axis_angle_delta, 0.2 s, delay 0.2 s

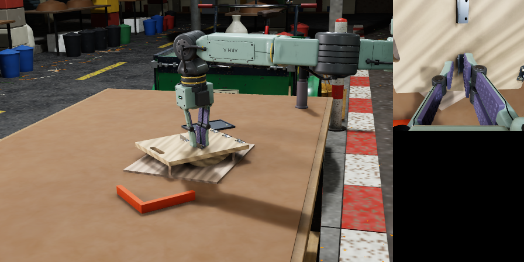R 761 206 65, -4 -4 -100, -68 -73 5, 16. Base. Camera 386 1511 483, 27 -92 -28, -96 -27 -2

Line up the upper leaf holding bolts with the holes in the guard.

position: 0.1 0.0 0.0; rotation: 0.89 -0.43 0.14 0.3; gripper: 0.0
base: 0.0 0.0 0.0
